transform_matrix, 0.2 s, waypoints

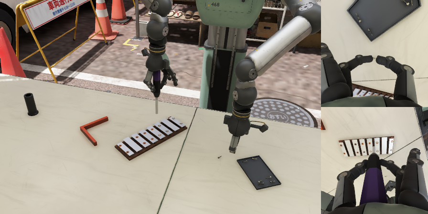R 521 -210 219, -1 0 -100, -84 55 0, 21, tips 0 -22 144, 23 87 142, 0 18 145, -23 78 145. L 621 117 66, 2 0 -100, 99 -15 2, 5, tips 0 12 129, 23 -102 129, 0 -11 131, -23 -101 130. Base. Camera 1503 81 808, -80 -23 -56, -28 96 1
right matrix: -0.548 -0.836 -0.007 0.521 -0.836 0.549 -0.003 -0.210 0.006 0.004 -1.000 0.219; gripper: 0.021; thumb: 0.000 -0.022 0.144; index: 0.023 0.087 0.142; middle: 0.000 0.018 0.145; ring: -0.023 0.078 0.145
left matrix: 0.154 0.988 0.019 0.621 0.988 -0.154 -0.004 0.117 -0.001 0.019 -1.000 0.066; gripper: 0.005; thumb: 0.000 0.012 0.129; index: 0.023 -0.102 0.129; middle: 0.000 -0.011 0.131; ring: -0.023 -0.101 0.130
base: 0.000 0.000 0.000

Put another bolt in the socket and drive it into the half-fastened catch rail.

right matrix: -0.548 -0.836 -0.006 0.521 -0.836 0.548 -0.003 -0.210 0.006 0.004 -1.000 0.220; gripper: 0.006; thumb: 0.000 0.002 0.133; index: 0.023 0.089 0.140; middle: 0.000 -0.017 0.125
left matrix: 0.579 0.815 0.022 0.616 0.815 -0.579 -0.008 0.108 0.006 0.022 -1.000 0.067; ring: -0.023 -0.102 0.130
base: 0.000 0.000 0.001
